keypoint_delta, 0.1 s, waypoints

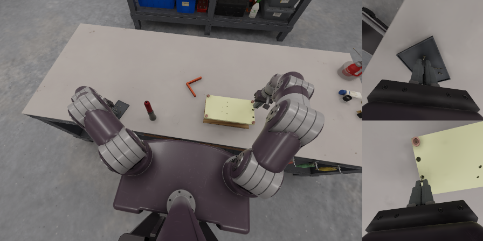R 461 796 444, -1 100 -1, -99 -1 16, 6. L -457 914 456, 17 98 6, -42 1 91, 9. Base. Camera 937, 0 92 40, 100 0 0

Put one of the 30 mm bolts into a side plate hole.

R501500500493500501505500499 L501503499495499507499500499 B500500500
